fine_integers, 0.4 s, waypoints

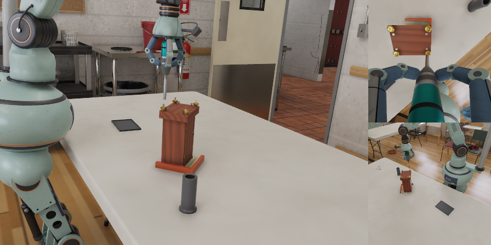R 315 -353 333, -3 0 -100, -98 -18 3, 28, tips 0 -26 132, 17 8 132, -20 9 131. Base. Camera -193 -1315 494, 50 82 -29, 86 -51 6
31545,-35305,33327,23977,-19984,-387,2841,0,-2571,13238,1729,802,13154,-1984,913,13114,0,0,0

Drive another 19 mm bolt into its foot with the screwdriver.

31369,-35332,32772,23965,-19981,-409,1331,0,-1546,12728,998,456,12659,-701,-278,12194,1,0,0
